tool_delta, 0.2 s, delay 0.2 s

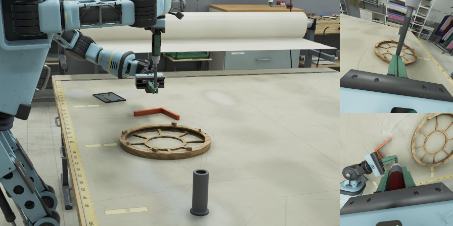R -43 343 2016, 0 100 0, 17 0 -99, 32. L -47 496 2026, 23 14 -96, -97 0 -24, 2. Base. Camera 620, 1 28 96, 100 -2 0

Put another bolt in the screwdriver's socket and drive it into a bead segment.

R500500499500500500468 L500500500500500500510
